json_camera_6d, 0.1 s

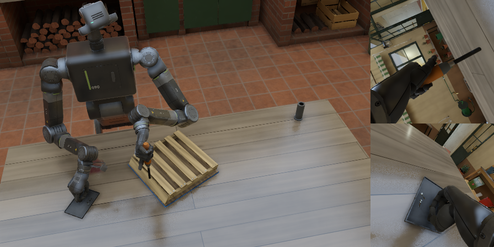R -472 347 1735, 1 76 65, -48 57 -66, 0, tips 18 41 105, 19 54 107, 7 45 63, -10 43 57, -22 42 51. L -115 152 1504, 77 61 -21, 62 -60 51, 0, tips 66 -96 78, 22 -30 71, 6 -28 60, -11 -27 54, -28 -39 68. Base. Camera 1415, -4 -73 -68
{"right": {"position": [-0.472, 0.347, 1.735], "rotation": [0.876, 0.305, -0.374, -0.483, 0.575, -0.661], "gripper": 0.000, "thumb": [0.018, 0.041, 0.105], "index": [0.019, 0.054, 0.107], "middle": [0.007, 0.045, 0.063], "ring": [-0.010, 0.043, 0.057], "little": [-0.022, 0.042, 0.051]}, "left": {"position": [-0.115, 0.152, 1.504], "rotation": [-0.181, 0.516, 0.837, 0.616, -0.604, 0.505], "gripper": 0.000, "thumb": [0.066, -0.096, 0.078], "index": [0.022, -0.030, 0.071], "middle": [0.006, -0.028, 0.060], "ring": [-0.011, -0.027, 0.054], "little": [-0.028, -0.039, 0.068]}, "base": [0.000, 0.000, 0.000]}

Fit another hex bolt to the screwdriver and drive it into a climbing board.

{"right": {"position": [-0.472, 0.347, 1.736], "rotation": [0.876, 0.306, -0.373, -0.482, 0.576, -0.660], "gripper": 0.000, "thumb": [0.018, 0.043, 0.105], "index": [0.019, 0.051, 0.106], "middle": [0.007, 0.044, 0.066], "ring": [-0.010, 0.042, 0.059], "little": [-0.021, 0.041, 0.053]}, "left": {"position": [-0.115, 0.152, 1.504], "rotation": [-0.185, 0.514, 0.838, 0.617, -0.603, 0.506], "gripper": 0.000, "thumb": [0.064, -0.095, 0.080], "index": [0.022, -0.029, 0.067], "middle": [0.006, -0.031, 0.059], "ring": [-0.011, -0.028, 0.051], "little": [-0.028, -0.040, 0.067]}, "base": [0.000, 0.000, 0.000]}
